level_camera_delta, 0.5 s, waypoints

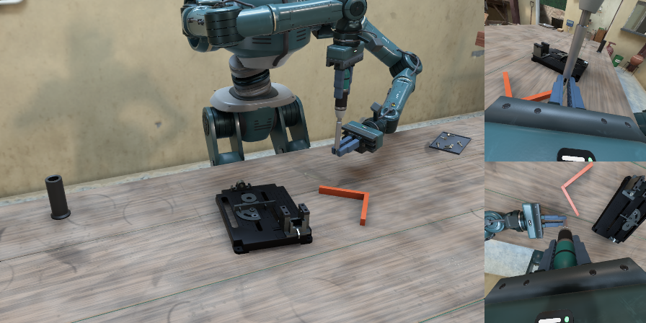R 254 380 1136, 0 100 -1, -61 0 -79, 30. L 261 549 1140, -78 17 -60, -61 0 79, 9. Base. Camera 655, 0 45 89, 100 0 0

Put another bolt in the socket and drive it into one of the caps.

R492486490500500500470 L530499522504500499501 B500500500
